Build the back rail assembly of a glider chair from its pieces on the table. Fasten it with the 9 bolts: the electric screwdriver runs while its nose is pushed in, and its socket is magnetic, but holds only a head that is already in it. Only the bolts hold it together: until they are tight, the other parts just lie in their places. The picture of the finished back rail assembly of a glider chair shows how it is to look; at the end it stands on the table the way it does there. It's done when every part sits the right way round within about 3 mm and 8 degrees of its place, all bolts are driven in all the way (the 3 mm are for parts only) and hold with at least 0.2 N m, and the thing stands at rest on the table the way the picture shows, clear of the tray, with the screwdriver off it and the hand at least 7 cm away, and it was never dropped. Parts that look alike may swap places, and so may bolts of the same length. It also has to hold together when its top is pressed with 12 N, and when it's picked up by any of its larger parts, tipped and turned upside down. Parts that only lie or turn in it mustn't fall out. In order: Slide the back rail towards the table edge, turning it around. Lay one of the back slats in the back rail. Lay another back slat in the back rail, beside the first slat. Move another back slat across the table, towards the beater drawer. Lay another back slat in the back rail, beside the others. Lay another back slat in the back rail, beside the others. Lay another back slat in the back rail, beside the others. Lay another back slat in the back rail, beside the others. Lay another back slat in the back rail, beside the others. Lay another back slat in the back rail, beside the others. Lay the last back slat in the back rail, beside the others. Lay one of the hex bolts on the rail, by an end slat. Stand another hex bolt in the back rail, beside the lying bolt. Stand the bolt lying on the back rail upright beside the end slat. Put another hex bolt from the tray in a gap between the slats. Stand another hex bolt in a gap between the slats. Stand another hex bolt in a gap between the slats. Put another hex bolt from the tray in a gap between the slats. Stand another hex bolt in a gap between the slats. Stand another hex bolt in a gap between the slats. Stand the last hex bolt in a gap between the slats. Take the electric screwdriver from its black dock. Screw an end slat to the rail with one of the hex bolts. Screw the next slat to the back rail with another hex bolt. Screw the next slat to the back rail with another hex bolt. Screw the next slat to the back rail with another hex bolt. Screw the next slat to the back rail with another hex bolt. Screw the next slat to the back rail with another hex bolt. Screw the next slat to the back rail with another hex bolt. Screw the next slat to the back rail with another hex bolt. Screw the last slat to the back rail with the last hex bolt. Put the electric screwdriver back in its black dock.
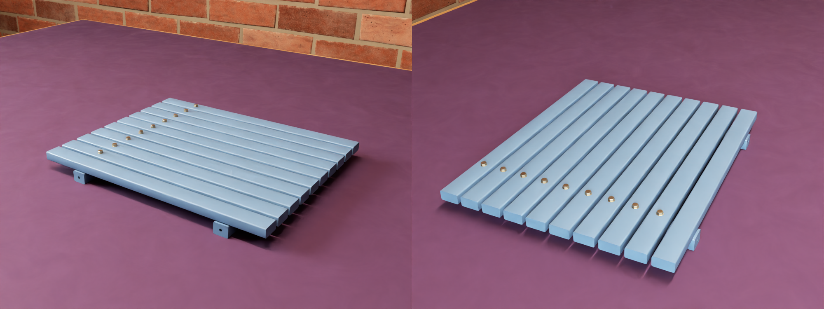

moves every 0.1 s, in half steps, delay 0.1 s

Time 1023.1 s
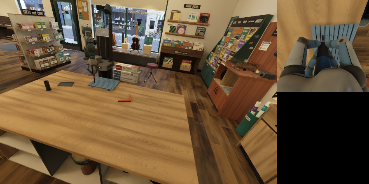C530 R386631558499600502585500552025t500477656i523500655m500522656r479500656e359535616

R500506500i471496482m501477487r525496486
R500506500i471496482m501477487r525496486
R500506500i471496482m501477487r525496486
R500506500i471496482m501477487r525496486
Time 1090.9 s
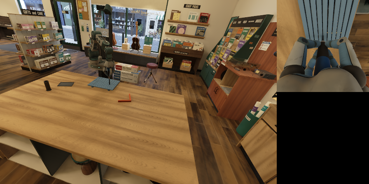C530 R429633558499600501585500552025t500477656i523500655m500522656r479500656e386541608

R500512500t499516492i473497483m496476486r527497483
R498512500t499516492i473497483m496476486r527497483
Rt499516492i473497483m496476486r527497483
Rt499516492i473497483m496476486r527497483
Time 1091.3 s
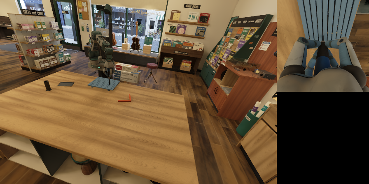C530 R429634558499600501585500552025t500477656i522500655m500522656r479500656e386542608

R500506500t499516492i473497483m496476486r527497483
Rt499516492i473497483m496476486r527497483
Rt499516492i473497483m496476486r527497483
Rt499516492i473497483m496476486r527497483
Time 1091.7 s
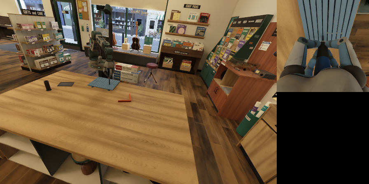C530 R429634558499600501585500552025t500477656i523500655m500522656r479500656e386542608

Rt499516492i473497483m496476486r527497483
Rt499516492i473497483m496476486r527497483
Rt499516492i473497483m496476486r527497483
Rt499516492i473497483m496476486r527497483
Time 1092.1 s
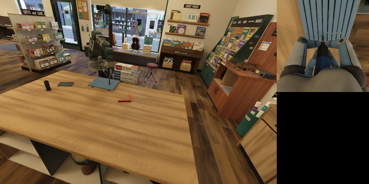C530 R429634558499600501585500552025t500477656i523500655m500522656r479500656e386542608

R500504500t499516492i473497483m496476486r527497483
R500496500t499516492i473497483m496476486r527497483
R500486500t499516492i473497483m495476486r527497483
R500476500t499516492i473497483m495476486r527497483
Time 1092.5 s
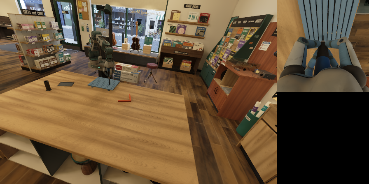C530 R429633558499600502585500552025t500477656i523500655m500522656r479500656e386541608

R498466500t499516492i473497483m495476486r527497483
R493466504t499516492i473497483m495476486r527497483
R480472511t499516492i473497483m495476486r527497483
R451482525t499516492i473497483m495476486r527497483
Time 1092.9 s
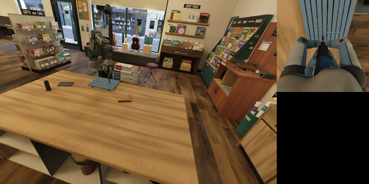C530 R428627559499600502585500552025t500477656i523500655m500522656r479500656e383539610

R423494536t499516492i473497483m495476486r527497483
R408498542t499516492i473497483m495476486r527497483
R406498543t499516492i473497483m495476486r527497483
R406498545t499516492i473497483m495476486r527497483
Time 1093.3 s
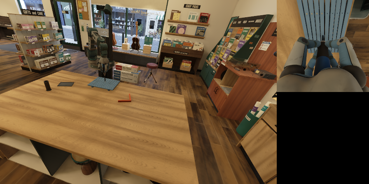C530 R410627568499600501585500552025t500477656i522500655m500522656r479500656e369534620

R412498543t499516492i473497483m495476486r527497483
R427500537t499516492i473497483m495476486r527497483
R447502528t499516492i473497483m495476486r527497483
R473504515t499516492i473497483m495476486r527497483
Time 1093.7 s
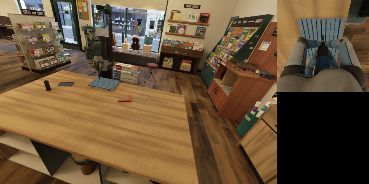C530 R394627576499600501585500552025t500477656i522500655m500522656r479500656e357531629

R491502504t499516492i473497483m495476486r527497483
R500500500t499516492i473497484m495476486r527497484
Rt499516492i473497484m495476486r527497484
Rt499516492i473497483m495476486r527497483
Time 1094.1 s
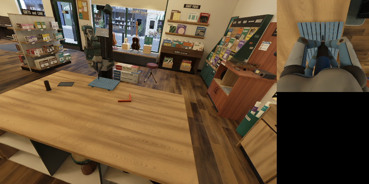C530 R393628576499600502585500552025t500477656i522500655m500522656r479500656e356531629

Rt499516492i473497483m495476486r527497483
Rt499516492i473497484m495476486r527497484
Rt499516492i473497484m495476486r527497484
Rt499516492i473497484m495476486r527497484
Rt499516492i473497483m495476486r527497483
Rt499516492i473497483m495476486r527497483
Rt499516492i473497484m495476486r527497484
Rt499516492i473497484m495476486r527497484
Rt499516492i473497484m495476486r527497484
Rt499516492i473497484m495476486r527497484
Rt499516492i473497484m495476486r527497484
Rt499516492i473497484m495476486r527497484
Rt499516492i473497484m495476486r527497484
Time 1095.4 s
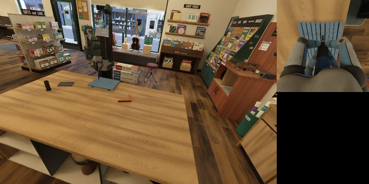C530 R393628576499600502585500552025t500477656i522500655m500522656r479500656e356531629

Rt499516492i473497484m495476486r528497484
Rt499516492i473497484m495476486r528497484
Rt499516492i473497484m495476486r528497483
Rt499516492i473497484m495476486r528497483
R498498500t499516492i473497484m495476486r528497483
R490498502t499516492i473497484m495476486r528497483
R485500504t499516492i473497484m495476486r528497483
R484500502t499516492i473497484m495476486r528497483
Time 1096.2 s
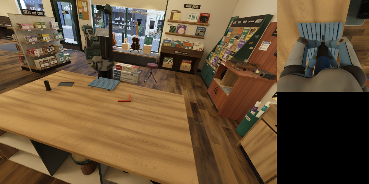C530 R391628577499600502585500552025t500477656i522500655m500522656r479500656e355531630

R490502501t499516492i473497484m495476486r528497483
R494502501t499516492i473497484m495476486r528497483
R499502502t499516492i473497484m495476486r528497483
R500502502t499516492i473497484m495476486r528497483
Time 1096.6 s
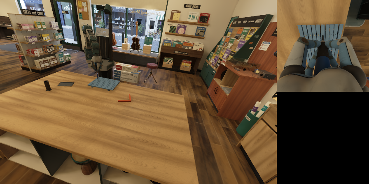C530 R390629577499600502585500552025t500477656i522500655m500522656r479500656e355531630

R500502500t499516492i473497484m495476486r528497483
Rt499516492i473497484m495476486r528497483
R498500500t499516492i473497484m495476486r528497483
R500500500t499516492i473497484m495476486r528497483
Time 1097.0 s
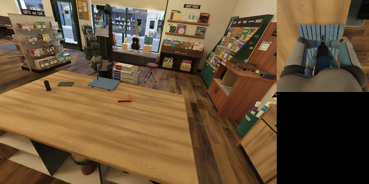C530 R390629577499600502585500552025t500477656i522500655m500522656r479500656e355531630

R500502500t499516492i473497484m495476486r528497483
R500502500t499516492i474497484m495476486r528497483
R500502500t499516492i474497484m495476486r528497483
Rt499516492i474497484m495476486r528497483
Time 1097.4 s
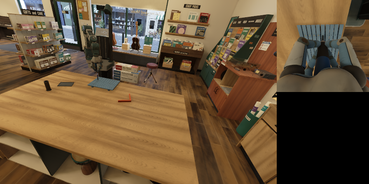C530 R390630577499600502585500552025t500477656i523500655m500522656r479500656e355531629

Rt499516492i474497484m495476486r528497483
Rt499516492i474497484m495476486r528497483
Rt499516492i474497484m495476486r528497483
Rt499516492i474497484m495476486r528497483
Rt499516492i474497484m495476486r528497483
Rt499516492i474497484m495476486r528497483
Rt499516492i474497484m495476486r528497483
Rt499516492i474497484m495476486r528497483
Rt499516492i474497484m495476486r528497483
Rt499516492i474497484m495476486r528497483
Rt499516492i474497484m495476486r528497483
R500500500t499516492i474497484m495476486r528497483
R500502498t499516492i474497484m495476486r528497483
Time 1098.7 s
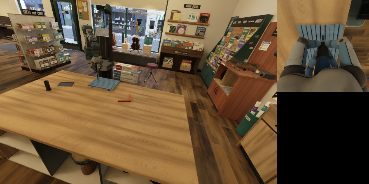C530 R390630577499600502585500552025t500477656i523500655m500522656r479500656e355531629

R500504498t499516492i474497484m495476486r528497483
R498506499t499516492i474497484m495476486r528497483
R498506500t499516492i474497484m495476486r528497483
R500506500t499516492i474497484m495476486r528497483
